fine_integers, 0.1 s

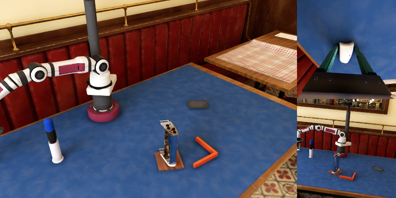R -412 -418 16, -13 -1 -99, 38 -92 -4, 58. Camera 354 -1134 804, -8 85 -52, 100 9 0
-41156,-41829,1572,-30583,-6142,1954,5834

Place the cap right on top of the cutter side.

-41154,-41829,1582,-30586,-6139,1955,5234
